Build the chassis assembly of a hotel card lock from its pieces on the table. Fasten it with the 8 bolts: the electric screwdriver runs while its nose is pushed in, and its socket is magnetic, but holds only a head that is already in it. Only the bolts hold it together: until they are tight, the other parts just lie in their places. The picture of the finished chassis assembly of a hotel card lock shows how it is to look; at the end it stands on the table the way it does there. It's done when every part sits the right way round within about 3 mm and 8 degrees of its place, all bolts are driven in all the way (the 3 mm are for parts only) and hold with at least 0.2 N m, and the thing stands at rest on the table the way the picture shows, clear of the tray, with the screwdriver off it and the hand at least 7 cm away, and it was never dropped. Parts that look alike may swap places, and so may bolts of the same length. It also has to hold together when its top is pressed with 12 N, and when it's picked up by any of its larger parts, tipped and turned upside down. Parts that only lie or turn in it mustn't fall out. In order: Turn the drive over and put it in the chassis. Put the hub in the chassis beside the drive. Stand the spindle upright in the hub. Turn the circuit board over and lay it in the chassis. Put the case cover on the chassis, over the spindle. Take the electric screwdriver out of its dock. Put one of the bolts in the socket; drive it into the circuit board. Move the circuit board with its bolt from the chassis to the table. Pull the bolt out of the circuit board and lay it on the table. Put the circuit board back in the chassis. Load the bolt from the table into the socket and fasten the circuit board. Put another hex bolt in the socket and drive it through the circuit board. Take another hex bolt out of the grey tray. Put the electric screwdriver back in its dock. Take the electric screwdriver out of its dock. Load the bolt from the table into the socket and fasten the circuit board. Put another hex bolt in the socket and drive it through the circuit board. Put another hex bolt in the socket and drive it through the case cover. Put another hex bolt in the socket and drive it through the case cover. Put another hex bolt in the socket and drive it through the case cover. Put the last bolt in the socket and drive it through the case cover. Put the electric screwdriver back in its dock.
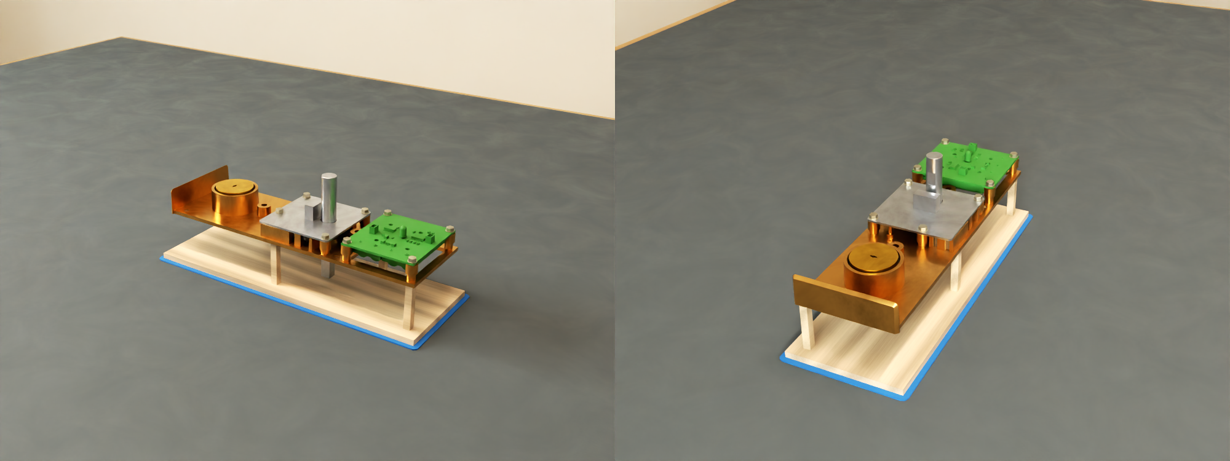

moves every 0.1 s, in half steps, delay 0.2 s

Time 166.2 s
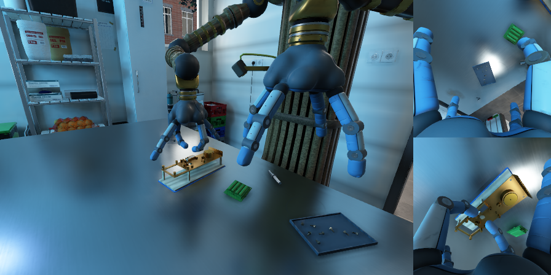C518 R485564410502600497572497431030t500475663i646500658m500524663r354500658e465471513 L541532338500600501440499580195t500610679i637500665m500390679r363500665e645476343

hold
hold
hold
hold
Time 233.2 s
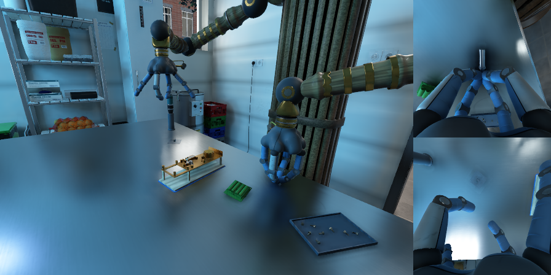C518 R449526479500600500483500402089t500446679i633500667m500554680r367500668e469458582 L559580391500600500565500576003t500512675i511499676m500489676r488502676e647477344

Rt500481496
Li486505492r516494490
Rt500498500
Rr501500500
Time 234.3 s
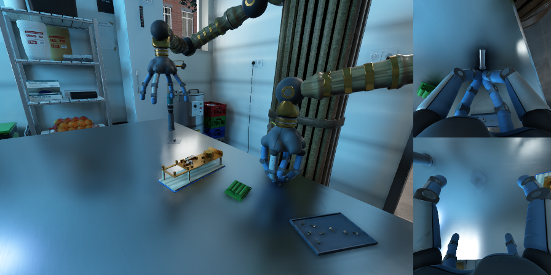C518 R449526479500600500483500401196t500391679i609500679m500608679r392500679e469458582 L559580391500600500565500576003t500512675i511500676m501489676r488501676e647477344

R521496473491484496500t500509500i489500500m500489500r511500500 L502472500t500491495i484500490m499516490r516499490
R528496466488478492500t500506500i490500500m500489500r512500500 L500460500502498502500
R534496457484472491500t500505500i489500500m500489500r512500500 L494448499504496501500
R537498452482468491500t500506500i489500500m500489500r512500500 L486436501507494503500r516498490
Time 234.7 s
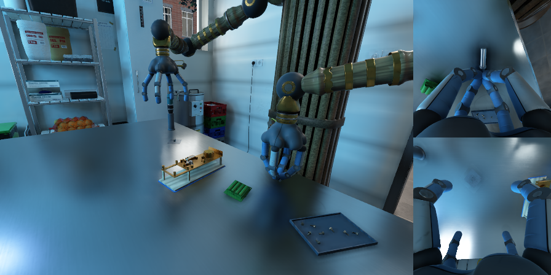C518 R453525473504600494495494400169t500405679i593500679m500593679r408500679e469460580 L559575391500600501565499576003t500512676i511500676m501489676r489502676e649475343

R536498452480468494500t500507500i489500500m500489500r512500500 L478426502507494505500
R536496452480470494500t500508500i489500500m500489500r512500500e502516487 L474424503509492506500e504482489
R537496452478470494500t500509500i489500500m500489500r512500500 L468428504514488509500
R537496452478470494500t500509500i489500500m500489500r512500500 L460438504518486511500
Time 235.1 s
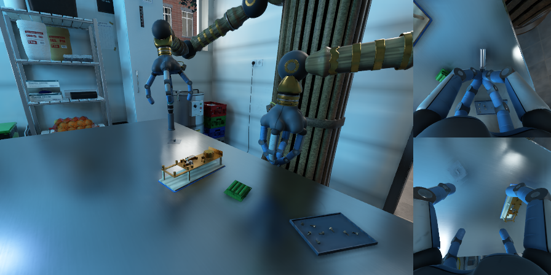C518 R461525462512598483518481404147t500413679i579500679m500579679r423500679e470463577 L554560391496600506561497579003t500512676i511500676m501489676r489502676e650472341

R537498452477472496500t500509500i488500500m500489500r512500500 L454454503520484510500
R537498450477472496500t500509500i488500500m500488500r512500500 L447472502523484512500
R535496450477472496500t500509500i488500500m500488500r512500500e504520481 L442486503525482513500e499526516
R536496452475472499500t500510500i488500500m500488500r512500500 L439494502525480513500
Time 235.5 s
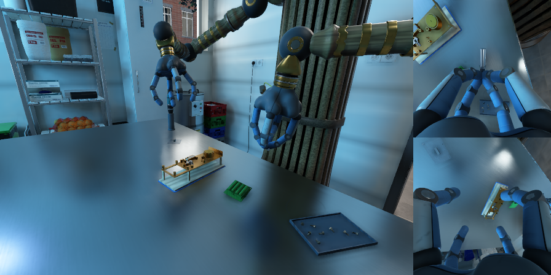C518 R469524450521593471538465415121t500425679i565500679m500566679r437500679e471469574 L544549392487597520552489585003t500512676i511500676m501489676r489502676e652474343

R536498454476472501500t500512500i487500500m500487500r512500500 L440498504527480513500
R538498454476472501500t500512500i487500500m500487500r512500500 L440500506529480513500
R537496452474474501500t500512500i487500500m500487500r512500500 L440502504529480511500
R536498452472474501500t500513500i488500500m500487500r511500500 L437498502529482511500
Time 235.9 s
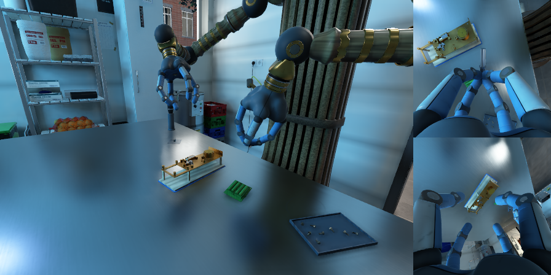C518 R477524439529587460555451433092t500439679i550500679m500551679r452500679e473474570 L530548394475589537541475588003t500512676i511500676m501489676r489502676e651481348

R536498452472474501500t500513500i494500500m500494500r506500500 L438492504529482511500
R535498450472476503500t500513499i495500499m500495499r504500499e510526478 L442488505528484509500
R537498452472478503500t500503499i494500498m500494498r505500498 L450482506526486507500
R540502454474478503500t500510496i482500493m500481493r518500493 L460480504520488506500
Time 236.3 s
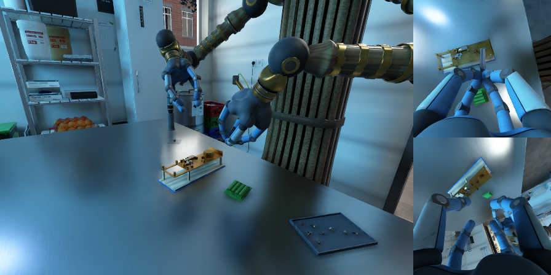C518 R485523427537578450568440457065t500456679i539500679m500540679r461500679e475480565 L516547395464578551531458585003t500512676i511500676m501489676r489502676e646490355

R538506454476482505500t500518492i471500486m500471486r528500486 L472484501513492506500
R532512457480486504500t500521490i471500484m500471484r529500484 L484490501509496502500
R528516464486490503500t500512495i486500493m500486493r514500493 L496496501502498502500
R523518473492496502500t500488507i525500512m500525512r475500512 L500498502
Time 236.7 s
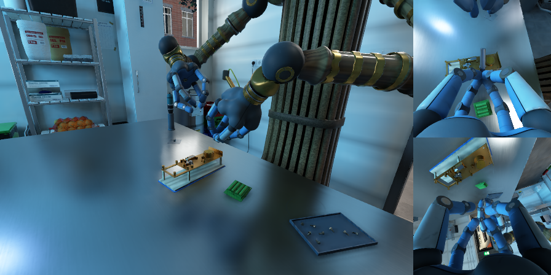C518 R493525417543570443574437478019t500474671i512500667m500513667r487500666e479487560 L508543395459570558527449582003t500512676i511500676m501489676r489502676e643493357

R517514482t500485510
R511508492498500500500t500488507r477501510
hold
hold
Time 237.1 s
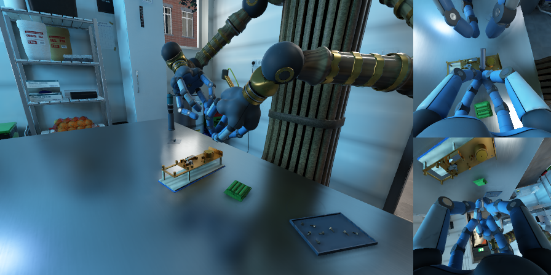C518 R497528412544568441575436482052t500463679i535500678m500535678r465500678e480490556 L508543395458570558527449582003t500512676i511500676m501489676r489502676e643493357

hold
hold
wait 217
R502500500497496505500
R502500500492488512500
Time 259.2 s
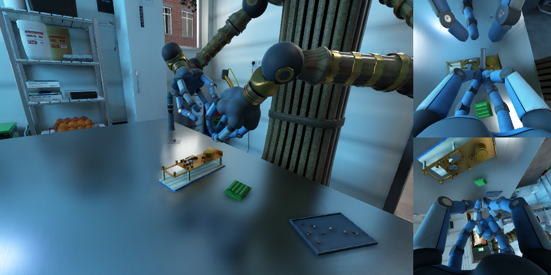C518 R496528412544568441575436482056t500462679i537500679m500537679r463500679e481490556 L508543395458570558527449582003t500512676i511500676m501489676r489502676e643493357

R504500499485480519500e491490498
R506502499479470527500
R506504499476464533500
R504504499474462536500
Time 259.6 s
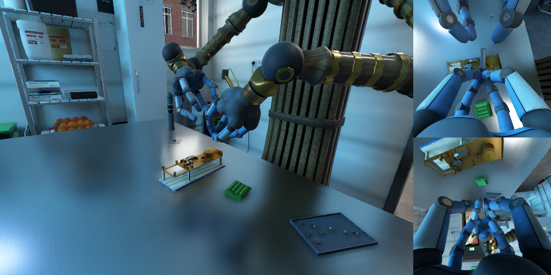C518 R497528412543568441585447501056t500462679i537500679m500537679r463500679e479488556 L508543395458570558527449582003t500512676i511500676m501489676r489502676e643493357

R504502497472462534500
R506502497472462534500
R506504499474464534500
R506506497476466533500
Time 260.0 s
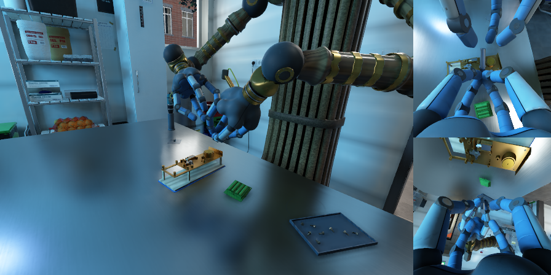C518 R498529411543567439590475535056t500462679i537500679m500537679r463500679e479487557 L508543395458570558527449582003t500512676i511500676m501489676r489502676e643493357

R507508495481472526500
R512512489489484514500
R514514487495492507500
R510512490e497502486
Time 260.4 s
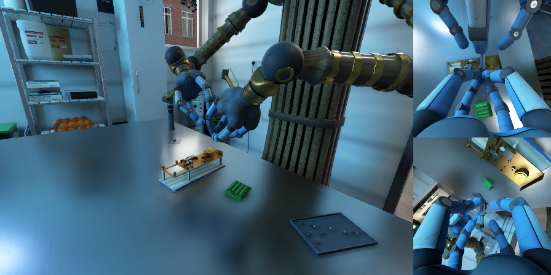C518 R499532409542567439583498555056t500462679i537500679m500537679r463500679e478487556 L508543395458570557527449582003t500512676i511500676m501489676r489502676e643493357

R505506495t500506500i496500500m500495500r505500500
hold
R502498502t500506500i495500500m500495500r505500500
Rt500506500i495500500m500495500r505500500
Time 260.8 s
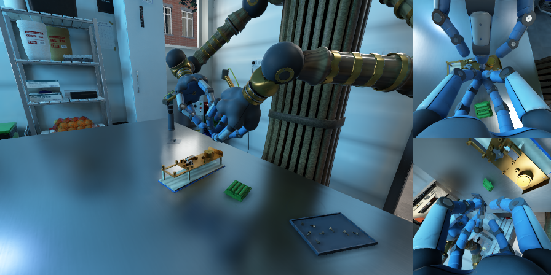C518 R500534407543567439583499556048t500467679i535500679m500534679r466500679e478488554 L508543395458570558527449582003t500512676i511500676m501489676r489502676e643493357

Rt500505500i495500500m500495500r505500500
Rt500506500i495500500m500495500r505500500
Rt500506500i495500500m500495500r505500500
Rt500506500i495500500m500495500r505500500
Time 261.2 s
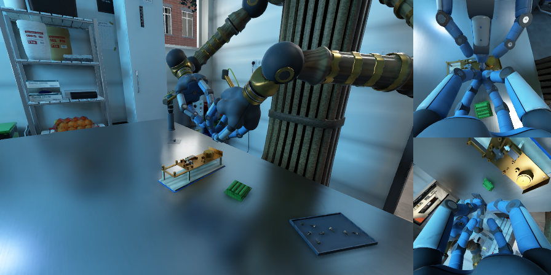C518 R500534407542567439583499556036t500473679i529500679m500529679r471500679e478488554 L508543395458570558527449582003t500512676i511500676m501489676r489502676e643493357

Rt500506500i495500500m500495500r505500500
Rt500506500i495500500m500495500r506500500
Rt500506500i495500500m500495500r506500500
Rt500506500i495500500m500494500r506500500
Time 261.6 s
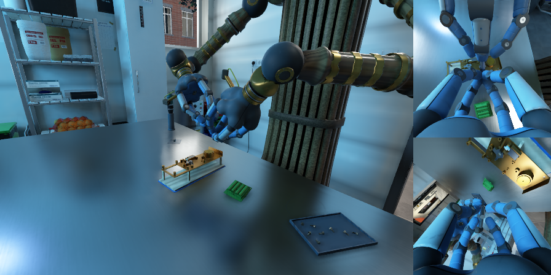C518 R500534407542567439583499556022t500481679i523500679m500523679r477500679e478488554 L508543395458570558527449582003t500512676i511500676m501489676r489502676e643493357

Rt500506500i494500500m500494500r506500500
Rt500506500i494500500m500494500r506500500
Rt500501499i494500499m500494499r506500499
Ri494500499m500498499r507500499
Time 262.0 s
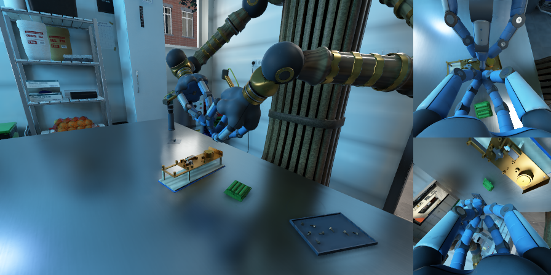C518 R500533407542567439583499556010t500488680i517500679m500517680r484500680e478488554 L508543395458570558527449582003t500512676i511500676m501489676r489502676e643493357

Ri499500500m500499499r506500500
R502500502t500507497i493501496m500492496r507500496
Rt500519490i477501485m500475485r523500484
Rt500528481i463501471m500462471r536500469
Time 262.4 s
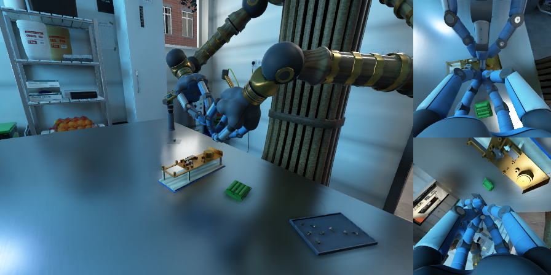C518 R500533407542567439583499556009t500487679i515499680m500516679r488500680e478488554 L508543395458570558527449582003t500512676i511500676m501489676r489502676e643493357

Rt500530478i459500466m500457466r541500465
Rr539500466
Rt500528479
Rm500458466r539500467
R500498502498500500500i460501467
hold
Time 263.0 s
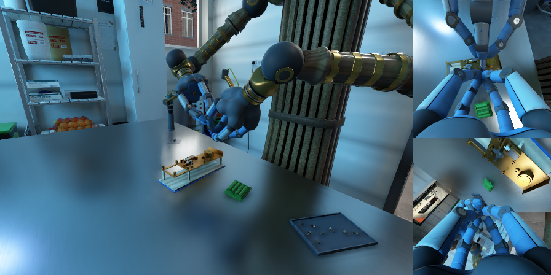C518 R501534407542567439583499556005t500490678i513499678m500514679r489500678e478488554 L508543395458570558527449582003t500512676i511500676m501489676r489502676e643493357

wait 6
Rm501458466 Lt500494496i487500491m499512492r513498492
Lt500506500i501500497m499498498r498498498
Lt500518502i520500502m499479502r479498502
Rt500528480r539501467 Lt500524503i528500503m499471503r472498503
Lt500521503m499474504r474499504
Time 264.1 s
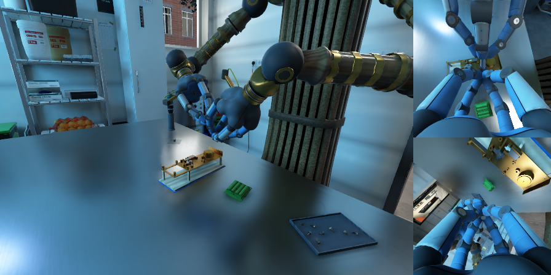C518 R500534407542567439583499556005t500490678i513500678m500514679r489500678e478488554 L508543395458570557527449582007t500515675i513500675m501488675r488502675e643493357

Lm500486502r486500502
Lm500495501r495500501
Lm500499500
L502498502t500505500i505500500m500496500r496500500
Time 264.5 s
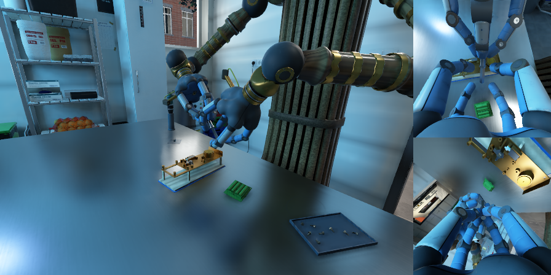C518 R500534407542566438583499556005t500490678i513500678m500514679r489500678e478488554 L508543395458570558527449582060t500540679i539500679m500460679r460500679e643493357

L504496499t500510500i510500500m500490500r490500500
Ri460502467 L506492497
Rt501527480 L507488495e502490491
L512490489
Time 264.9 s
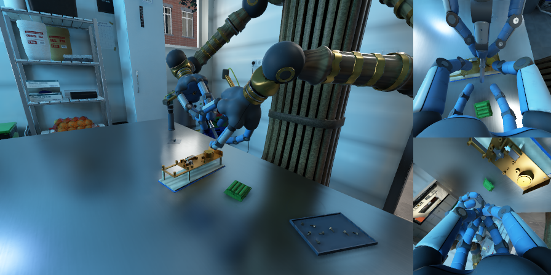C518 R500534407542566438583499556005t500490678i513500678m500514679r489500678e478488554 L509542394458570558527449582076t500548679i547500679m500453679r453500679e643493357

Rt501527480 L517494480
Rt501527480 L522500475
Rt501527480 L523506471
Rt501527480 L520510476
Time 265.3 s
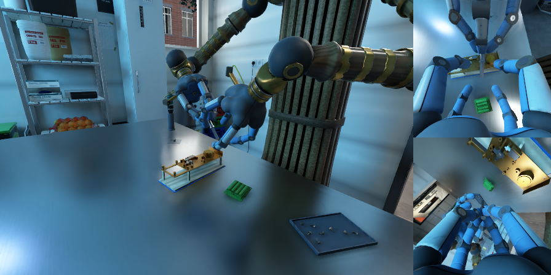C518 R500534407542566438583499556005t500490678i513500678m500514679r489500678e478488554 L512541390458570557527449582080t500550679i550500679m500450679r450500679e647491356

Rt501527480 L517508480
Rt501527480 L510506488
Rt501527480
Rt501527481 L502500502
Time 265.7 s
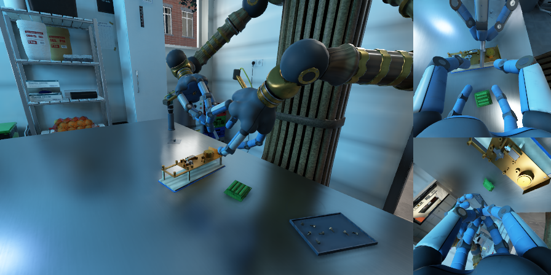C518 R500534407542566438583499556005t500490678i513500678m500514679r489500678e478488554 L515543386458570558527449582080t500550679i550500679m500450679r450500679e649491357

Rt501527481
Rt501527481
Rt501527481
Rt501527481
Rt501527481m501458466
Rt501527481
Rt501527481
Rt501527481
Rt501527481
Rt501527481r539502467
Rt501527481
Rt501527481
Rt501527481
Rt501527481i459502466r539501466
Rt501526481
Rt501526481
Rt501526481
Rt501526481
Rt501526481
Rt501526481
Rt501526481
Rt501526481
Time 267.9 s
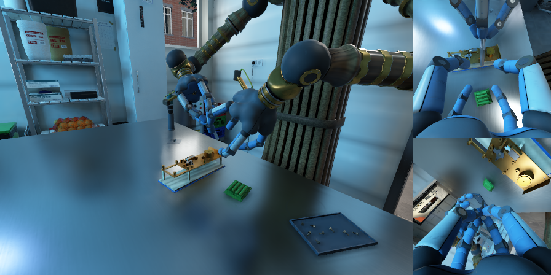C518 R500534407542567438583499556005t500490678i513500678m500514679r489501678e478488554 L515544386458570558527449582080t500550679i550500679m500450679r450500679e649491357

Rt501526481
Rt501526481
Rt501526482
Rt501526482
Rt501526481
Rt501526481
Rt501526481
Rt501526481m501457465
Rt501526481
Rt501526481
Rt501526481i459503465
Rt501526481
Rt502526481
Rt502526482r539502467
Rt502526482
Rt502525482
Rt502525482
Rt502525482
Rt502525482
Rt502525482
Rt502525482
Rt502525482
Rt502525482
Rt502525482m502457465
Rt502525482i458503465
Rt502525482
Rt502525483
Rt502525483
Rt502525483
Rt502525483
Rt502525483
Rt502525483
Rt502525483
Rt502525483
Rt502525483
Rt502525483 L502496500
R500498502504504497500t502525483 L507490495
R500498500507508497500t502525483 L512480488
R500498498513512495500t502525483 L518468478e511480484
R498500498519514494500t502525483 L524462469496504501500
